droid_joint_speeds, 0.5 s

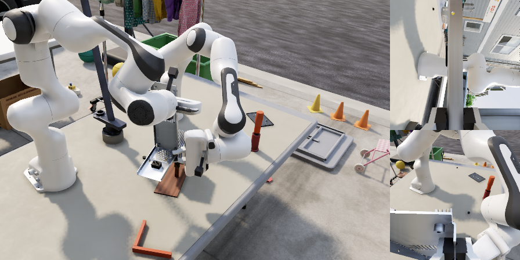R joints -10 -6 10 122 66 98 -121, 501 -160 453, -31 90 -32, 95 32 0, 2. L joints 8 48 30 92 62 81 -35, 498 -141 213, -66 -75 -7, 4 -13 99, 15. Camera 1164 -1007 1012, -48 70 -53, 80 59 6

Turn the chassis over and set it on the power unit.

[0.00, 0.00, 0.00, 0.00, 0.00, -0.01, -0.01, 0.68, 0.00, 0.00, 0.00, 0.00, 0.00, 0.00, 0.00, 1.00]
